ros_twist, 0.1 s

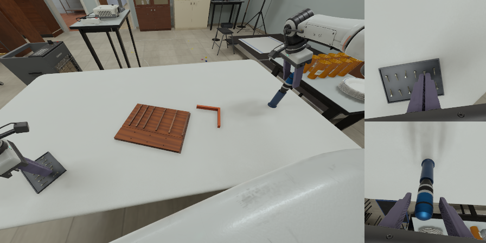R 466 -712 164, -16 -48 -86, 95 -31 0, 66. L 454 403 25, 1 1 -100, -80 -60 -1, 2. Base. Head -20 50. Camera 142 -26 492, 60 -22 -77, -34 -94 0

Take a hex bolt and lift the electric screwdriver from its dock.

right_twist: {linear: {x: -0.009, y: -0.022, z: -0.059}, angular: {x: 0.00, y: 0.00, z: 0.00}}
right_gripper: {position: 0.066}
left_twist: {linear: {x: 0.000, y: 0.000, z: 0.000}, angular: {x: 0.00, y: 0.00, z: 0.00}}
left_gripper: {position: 0.000}
cmd_vel: {linear: {x: 0.000, y: 0.000}, angular: {z: 0.00}}
head: {pan: 0.00, tilt: 0.00}
